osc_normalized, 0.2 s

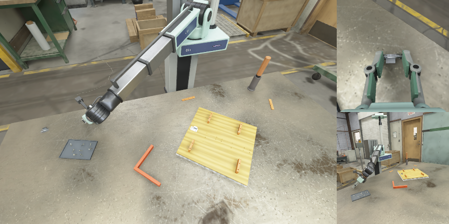R 435 -729 24, -56 -48 -67, -65 76 1, 35. Base. Camera 1029 -439 670, -61 16 -77, 26 96 -1

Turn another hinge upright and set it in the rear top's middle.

[-0.016, -0.012, 0.002, 0.200, -0.230, -0.001, 0.40, 0.000, 0.000, 0.000]
